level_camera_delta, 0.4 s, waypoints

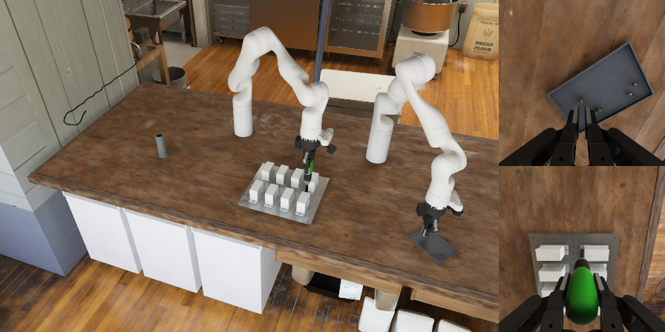R 196 997 1243, 0 100 0, -38 0 -92, 34. L 612 1145 1040, 0 100 0, -7 0 -100, 8. Camera 1190, -2 62 78, 100 3 0

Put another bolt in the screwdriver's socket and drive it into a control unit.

R500506500499500500490 L500506498500479500501
